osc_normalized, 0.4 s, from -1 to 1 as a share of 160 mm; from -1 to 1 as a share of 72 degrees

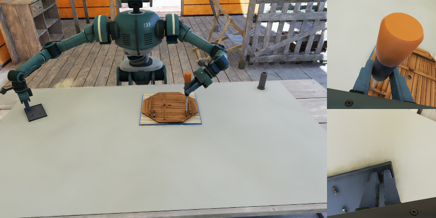R 377 -635 17, -9 -6 -99, -85 -52 11, 10. L 520 256 178, 13 -78 -61, -99 -17 0, 29. Base. Camera 1610 95 793, -83 3 -55, 5 100 -1

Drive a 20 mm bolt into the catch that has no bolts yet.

[-0.004, -0.006, -0.012, 0.042, -0.064, 0.000, 0.82, 0.000, 0.000, 0.000, 0.000, 0.000, 0.000, 1.00, 0.000, 0.000, 0.000]
